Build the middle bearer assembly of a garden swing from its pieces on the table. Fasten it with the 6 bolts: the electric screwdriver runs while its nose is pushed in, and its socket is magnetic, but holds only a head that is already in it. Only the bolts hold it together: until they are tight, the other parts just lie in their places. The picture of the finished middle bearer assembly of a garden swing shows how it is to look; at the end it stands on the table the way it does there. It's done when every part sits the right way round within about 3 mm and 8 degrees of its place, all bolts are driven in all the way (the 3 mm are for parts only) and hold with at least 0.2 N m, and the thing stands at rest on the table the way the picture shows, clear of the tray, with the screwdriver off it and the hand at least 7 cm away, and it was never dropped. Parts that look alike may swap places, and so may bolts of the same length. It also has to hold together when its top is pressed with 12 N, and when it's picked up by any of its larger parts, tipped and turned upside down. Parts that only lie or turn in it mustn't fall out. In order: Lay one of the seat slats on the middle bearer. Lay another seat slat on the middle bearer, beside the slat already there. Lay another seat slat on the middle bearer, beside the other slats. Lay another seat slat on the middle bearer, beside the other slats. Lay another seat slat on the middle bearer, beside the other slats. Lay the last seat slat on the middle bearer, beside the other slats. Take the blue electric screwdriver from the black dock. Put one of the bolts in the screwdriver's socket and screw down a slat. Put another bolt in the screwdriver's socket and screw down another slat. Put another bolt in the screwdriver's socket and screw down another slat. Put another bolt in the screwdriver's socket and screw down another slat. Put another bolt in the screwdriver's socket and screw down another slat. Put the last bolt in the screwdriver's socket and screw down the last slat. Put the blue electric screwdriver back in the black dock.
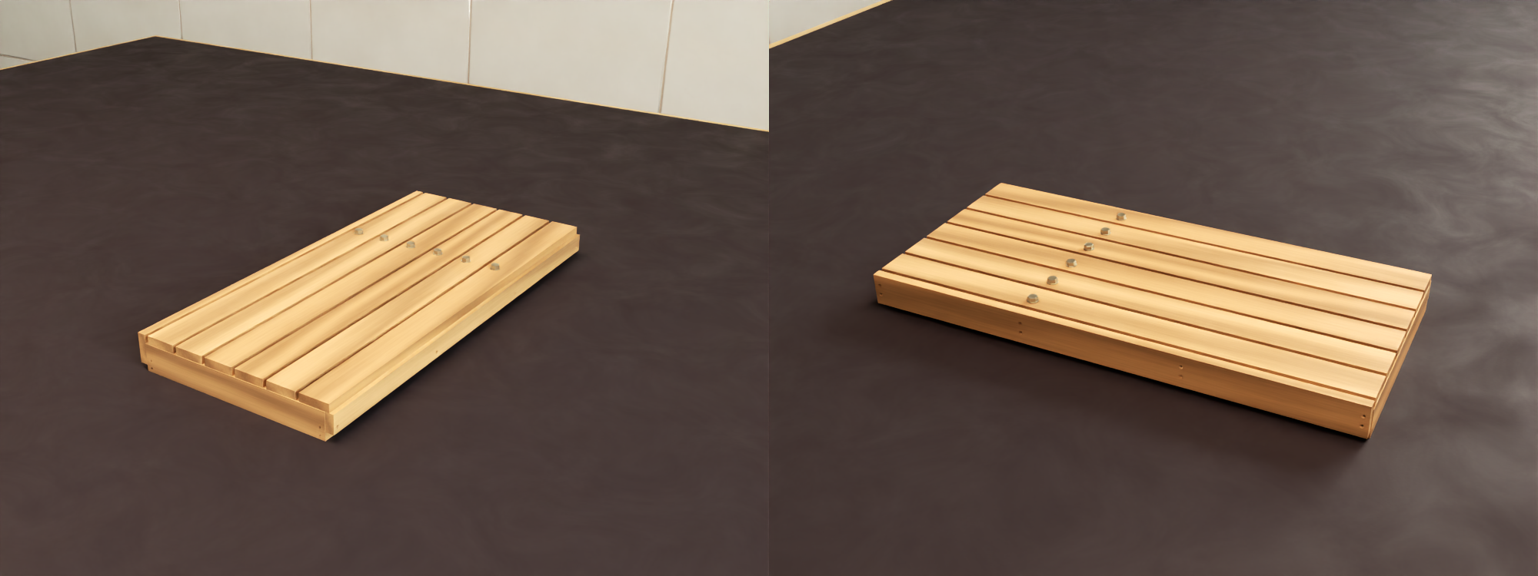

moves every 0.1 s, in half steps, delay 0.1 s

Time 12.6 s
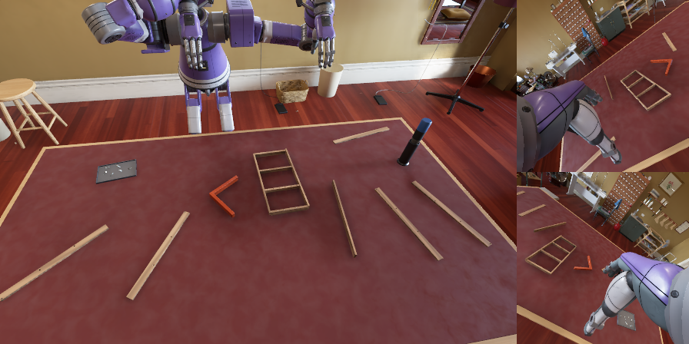C547 R446605487500600500516500401096t515488623i521606624m504606625r487607622e379574476 L556608501500600500484500599096t515512623i521394624m504394625r487393622e558616573

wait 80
R500502500 L500502500
R500512500 L500512500e500514494
R500528498 L500528498e501534488
R500542498502500500500 L500542498502500500500e501550486
R500548500 L500548500e501556486
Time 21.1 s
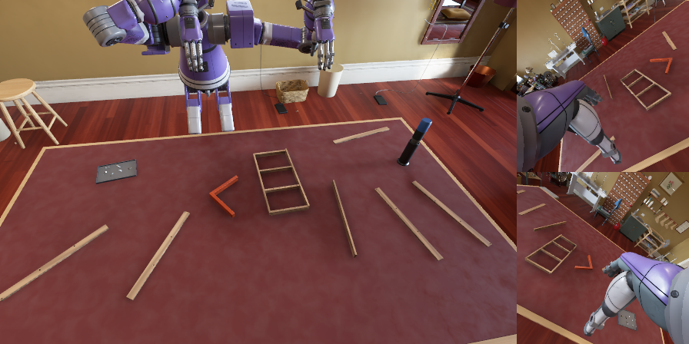C547 R446608487500600500516500401096t515488623i521606624m504606625r487607622e379577476 L556611501500600500484500599096t515512623i521394624m504394625r487393622e558620572

R502550498 L500550500e499560486
R502548496502500502500 L500544500
R502538496e500534496 L500532500498500500500e499542490
R500522498502500500500 L500514502
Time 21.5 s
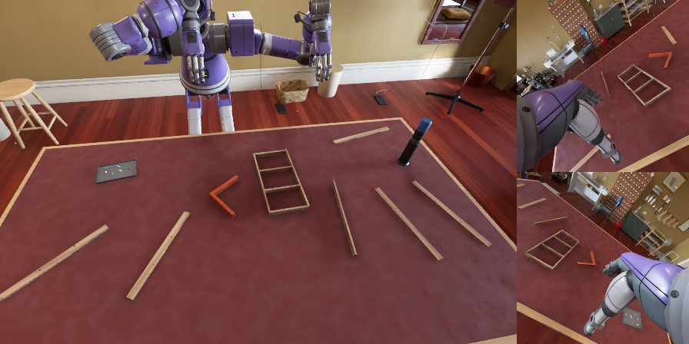C547 R446619487499600501516501401096t515488623i521606624m504606625r487607622e380588474 L556622501500600501484499599096t515512623i521394624m504394625r487393622e557632569

hold
hold
hold
hold
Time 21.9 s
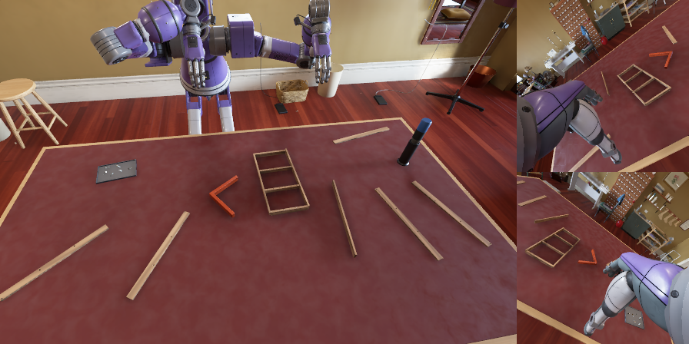C547 R446622487499600502516502401096t515488623i521606624m504606625r487607622e380590473 L556624501500600500484500599096t515512623i521394624m504394625r487393622e557635568

hold
R500500500
R502502502502500500500
R504504506506500496500
R507510510512502493500e492506499
R509514515517502489500
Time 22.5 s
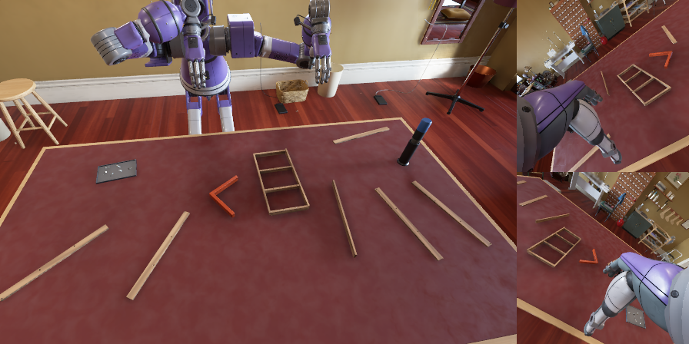C547 R447622487501600504516504401096t515488623i521606624m504606625r487607622e380591473 L556624501500600500484500599096t515512623i521394624m504394625r487393622e557635568

R514516523525502484500e486514497
R516518531533506482500e482514497
R519518539539508479500e482520495
R523516544546510476500e480526496
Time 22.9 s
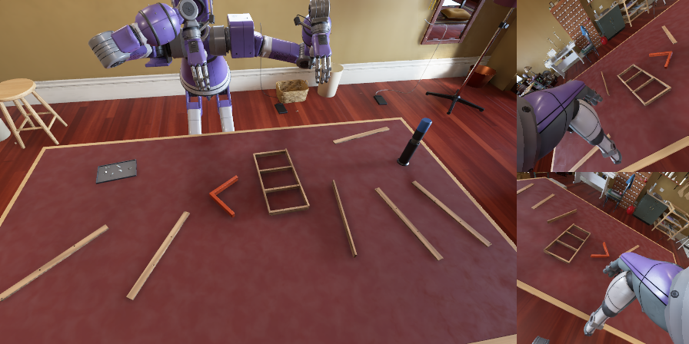C547 R450626493512597522514520403096t515488623i521606624m504606625r487607622e377593472 L556624501500600500484500599096t515512623i521394624m504394625r487393622e557635568

R526508550554514474500e474530496
R526500556562518471500e472534496
R527488560568524471500e468536498
R528476556574528472500e466538501
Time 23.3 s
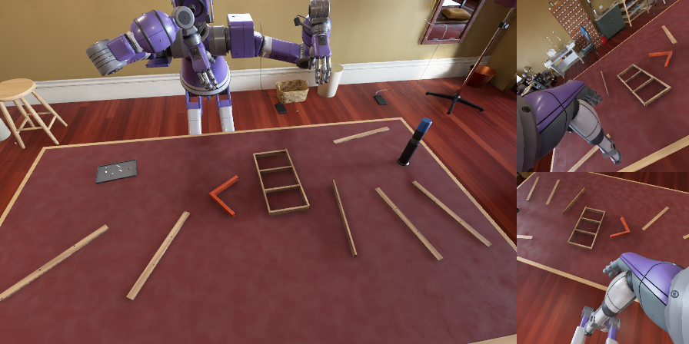C547 R457627506533576555512555417096t515488623i521606624m504606625r487607622e372600472 L556624501500600500484500599096t515512623i521394624m504394625r487393622e557635568

R528460550584530474500e464544501
R527440540590534473500e460542505
R526428524599540477500e460546507
R522418502603542480500e459544511
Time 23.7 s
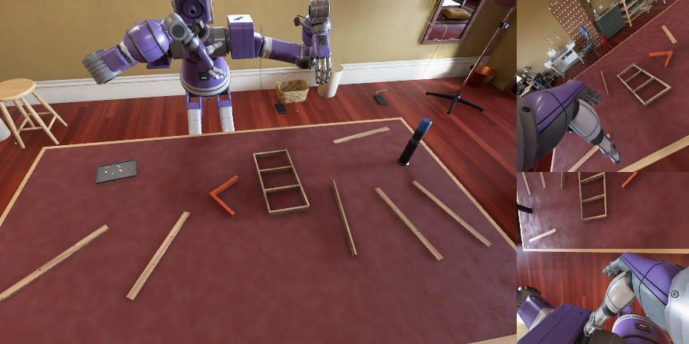C547 R464616518561524576512591461096t515488623i521606624m504606625r487607622e364608472 L556624501500600500484500599096t515512623i521394624m504394625r487393622e557635568

R518412477613542482500e457548513
R514410449619544483500
R506416419621544487500e457548519
R496428392626544489500
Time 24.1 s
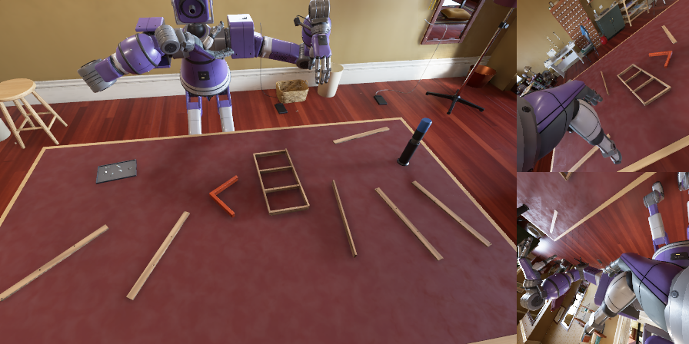C547 R469595512581461544524590535096t515488623i521606624m504606625r487607622e356618475 L556624501500600500484500599096t515512623i521394624m504394625r487393622e557635568

R484452367627544489500
R473480350627542487500
R458506339627544485500
R443534332627546481500
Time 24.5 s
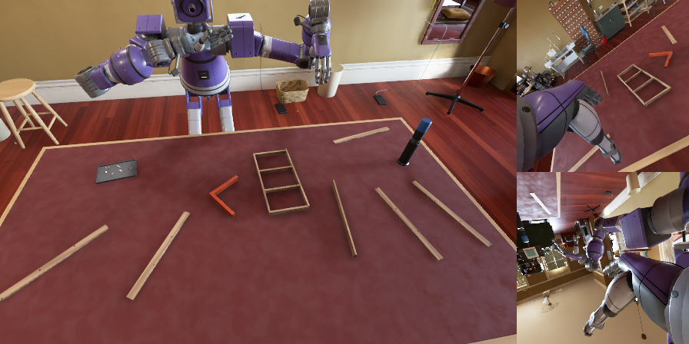C547 R466583482579448468550526583096t515488623i521606624m504606625r487607622e346626480 L556624501500600500484500599096t515512623i521394624m504394625r487393622e557635568

R430560339621546479500
R414580348619550477500
R402594365611554478500
R387606382605556478500
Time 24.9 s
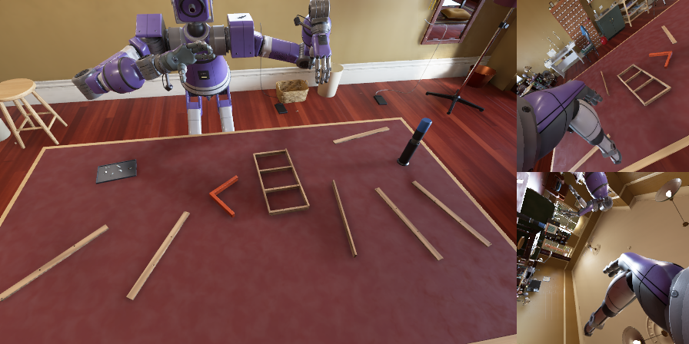C547 R450597444552498415573449546096t515488623i521606624m504606625r487607622e337631488 L556624501500600500484500599096t515512623i521394624m504394625r487393622e557635568

R376612403599558481500e466508533
R377606433587558483500
R376598457581556486500
R384586481573552489500e476490526
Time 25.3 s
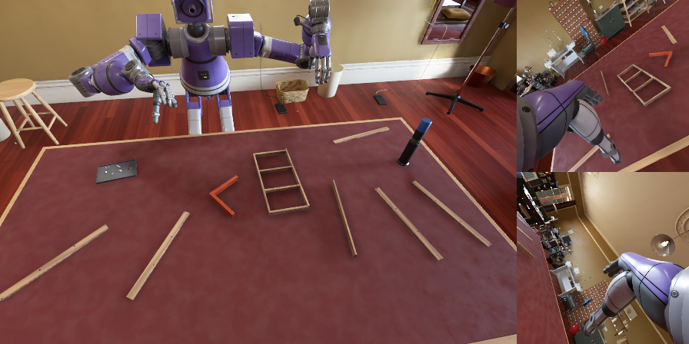C547 R423623423519557420565432467096t515488623i521606624m504606625r487607622e330633495 L556624501500600500484500599096t515512623i521394624m504394625r487393622e557635568

R396572502566546491500
R407562515560540494500e481492519
R422548524554532496500
R434536531546528497500
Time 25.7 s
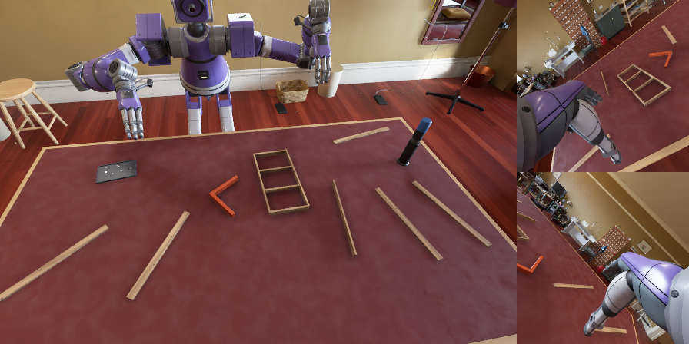C547 R399641424503589455540458419096t515488623i521606624m504606625r487607622e324631500 L556624501500600500484500599096t515512623i521394624m504394625r487393622e557635568

R444526534540524497500e491492513
R456522533536518499500
R464518531530514500500
R472512526524512498500
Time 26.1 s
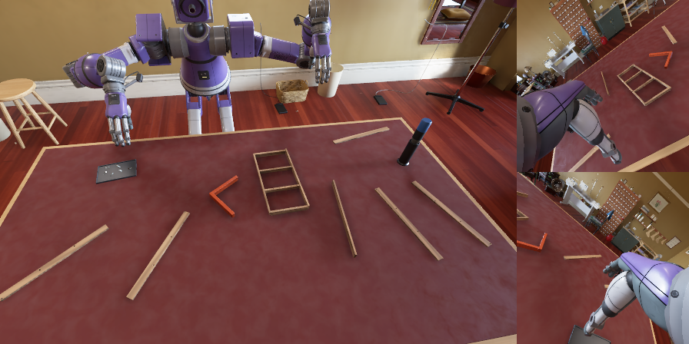C547 R386648432500599485523486404096t515488623i521606624m504606625r487607622e322629504 L556624501500600500484500599096t515512623i521394624m504394625r487393622e557635568

R480506522518510499500
R487504513512506501500
R494502506
hold
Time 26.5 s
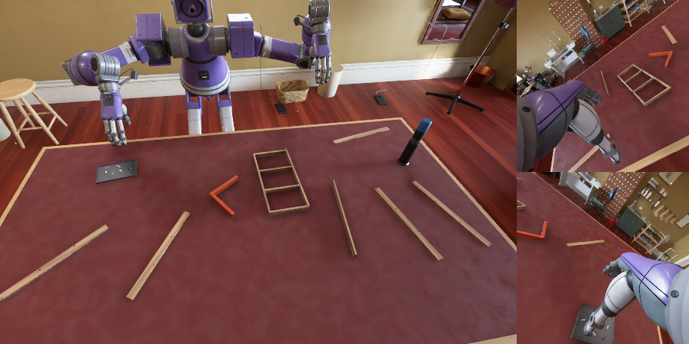C547 R382650438500600499516499401096t515488623i521606624m504606625r487607622e321627505 L556624501500600500484500599096t515512623i521394624m504394625r487393622e557635568

hold
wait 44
Rm500497500
Ri498500500m500480498r500487501
Ri496500500m500453483r500460494
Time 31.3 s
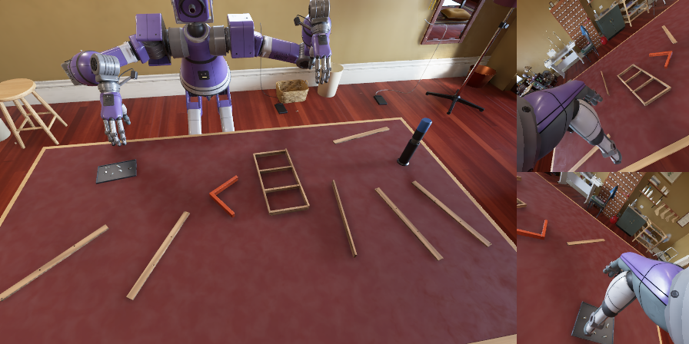C547 R381650438500600500516500401096t515488623i521606624m504606625r487607622e321627505 L556624501500600500484500599096t515512623i521394624m504394625r487393622e557635568

Ri495500500m502445459r502440468
Rm503463455r503451451
Ri498500500m502486469r503478454
hold
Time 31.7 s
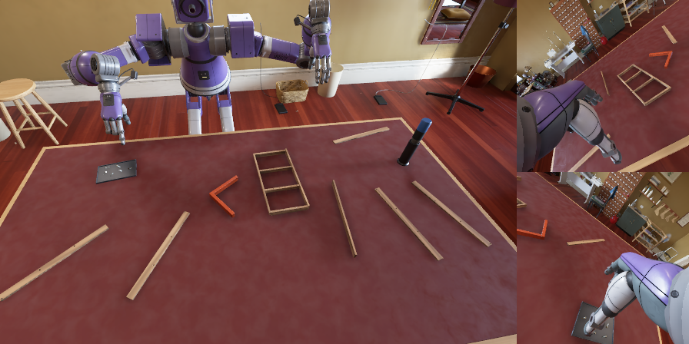C547 R381650438500600500516500401073t515488623i516605624m506546587r489544591e321627505 L556624501500600500484500599096t515512623i521394624m504394625r487393622e557635568

Rr500500492
Rm500500499r500500498
hold
L493508492e500498506
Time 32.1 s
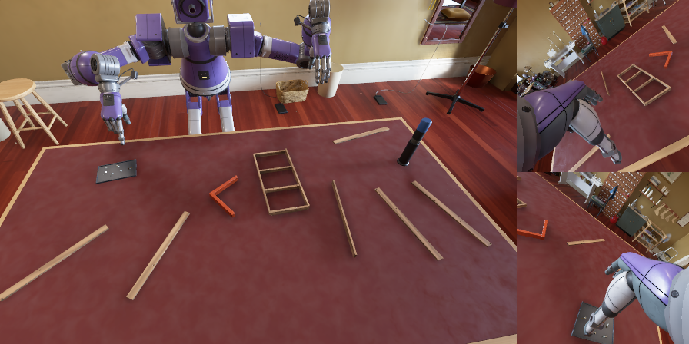C547 R381650438500600500516500401072t515488623i515606624m506544575r490540567e321627505 L556624501500600500484500599096t515512623i521394624m504394625r487393622e557635568

L483516483
L474528470e501496508
L465540458
L454550449
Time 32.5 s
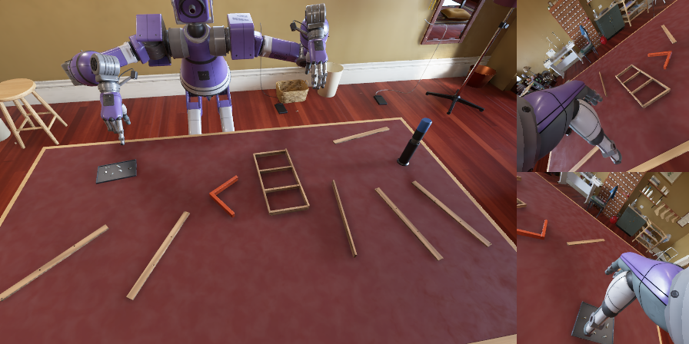C547 R381650438500600500516500401072t515488623i515606624m506544575r490540566e321627505 L551628496500600500484500599096t515512623i521394624m504394625r487393622e557634569

L448554442
L443556436
L443556434
L443558438
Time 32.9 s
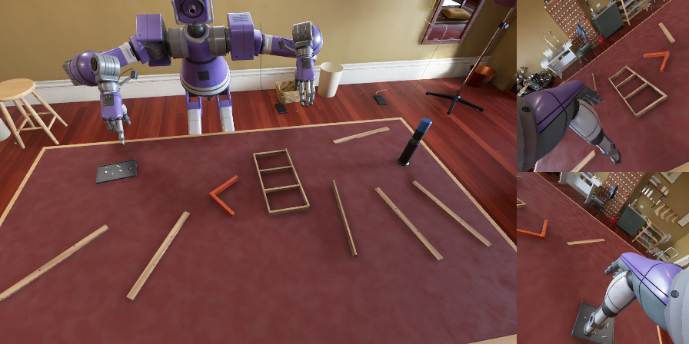C547 R381650438500600500516500401072t515488623i515606624m506544575r490540566e321628505 L540640483500600501484499599096t515512623i521394624m504394625r487393622e558629569

L444560442
L450554444498500500500e491358461
R498500500e500502502 L450552442
L450550444
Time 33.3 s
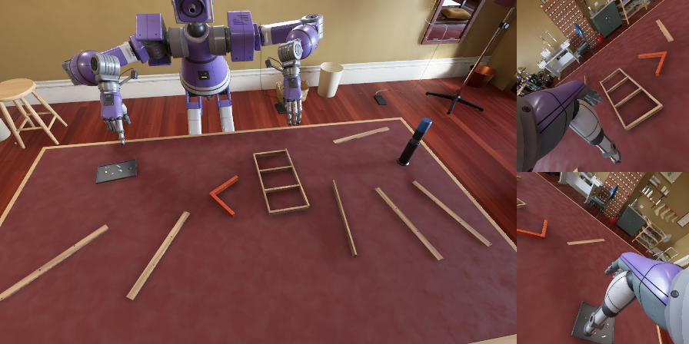C547 R381650438500600500516500401072t515488623i515606624m506544575r490540566e321627505 L528653470501600501484499599096t515512623i521394624m504394625r487393622e558603564

L456544451498500502500
L467534462
L480522475
L491510487
